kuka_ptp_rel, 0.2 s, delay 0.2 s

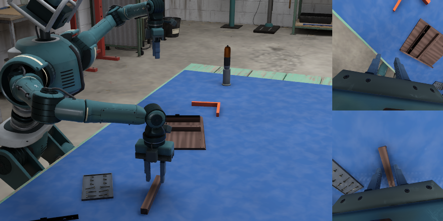R joints 97 53 -108 82 -84 79 -62, 521 -350 44, 0 1 -100, 100 -2 0, 34. L joints 139 67 -115 110 -66 103 66, 376 329 257, 0 0 -100, 41 -91 0, 38. Torso joints 274. Base. Camera 804 -1532 747, -19 91 -37, 98 20 -1

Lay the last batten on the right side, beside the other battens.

R: PTP_REL {A1 -0.89, A2 -0.10, A3 -0.16, A4 -0.15, A5 -0.34, A6 -0.94, A7 0.01}
